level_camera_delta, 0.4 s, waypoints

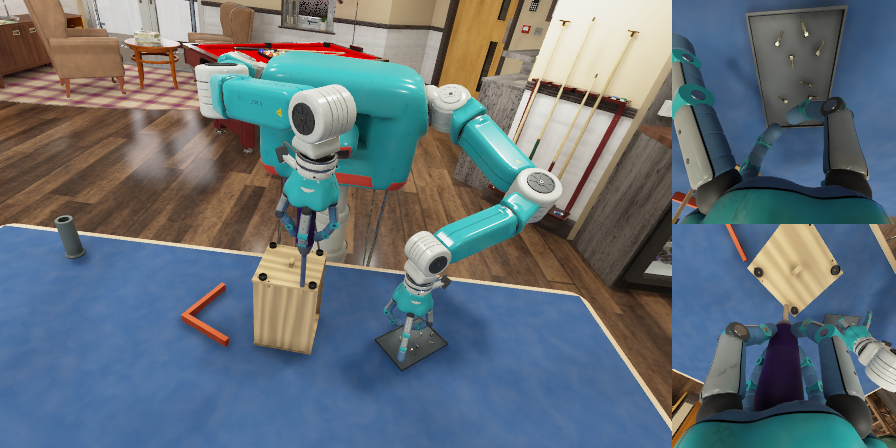R -12 365 515, -5 99 11, 99 6 -11, 25, tips 0 -19 123, 19 0 123, 0 19 122, -19 0 123. L 227 644 574, 0 100 1, 97 0 -26, 11, tips 0 12 111, 96 0 109, 0 -12 111, -96 0 108. Base. Camera 695, 6 55 83, 99 -11 0

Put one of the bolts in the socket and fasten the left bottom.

R499510499502500500485t501519489i471496482m504475485r528496483 L500500499500500500499t500500500i500500500m500500499r500500500 B500500500
